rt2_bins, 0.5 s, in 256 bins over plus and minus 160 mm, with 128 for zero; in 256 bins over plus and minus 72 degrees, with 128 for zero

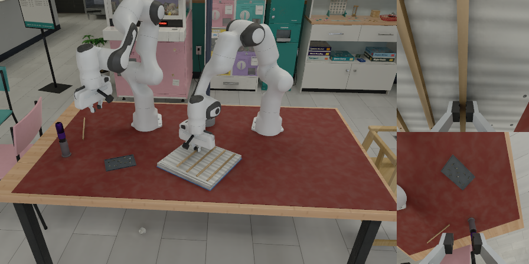R 430 -493 302, 0 0 -100, 91 -42 0, 26. L 347 -36 43, 0 0 -100, -51 -86 0, 8. Camera 1731 66 973, -86 -6 -51, -7 100 0

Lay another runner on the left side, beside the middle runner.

0 128 128 128 128 128 128 172 128 128 122 128 128 128 255
